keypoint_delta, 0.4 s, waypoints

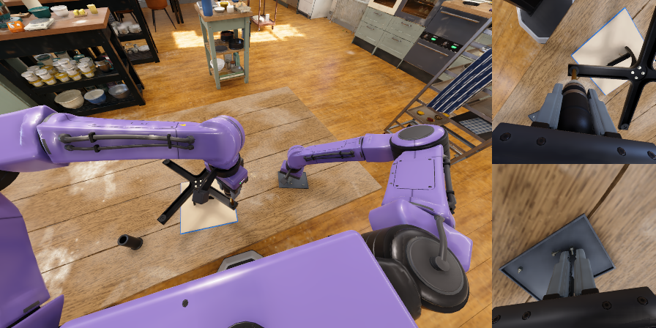R 212 736 407, 2 100 7, -91 -1 41, 9. L -46 429 203, 0 100 1, -77 0 64, 34. Base. Camera 754, 0 83 56, 100 0 0

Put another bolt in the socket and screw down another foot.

R501503500504500498496500502 L500500501527499479474499522 B500500501
